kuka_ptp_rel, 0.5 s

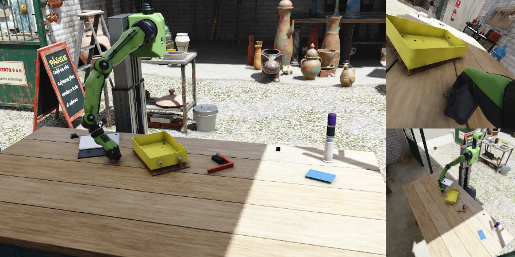R joints -48 59 39 40 82, 81 -671 766, 5 11 -99, 91 -41 0, 3, tips 17 34 106, 18 60 108, 6 43 74, -10 40 66. Torso joints 757. Base. Camera 905 -2230 1590, -25 90 -37, 97 25 -3

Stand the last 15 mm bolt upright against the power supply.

PTP_REL {A1 0.54, A2 -0.62, A3 2.23, A4 -2.82, A5 -1.57}
GRIP(2.4)
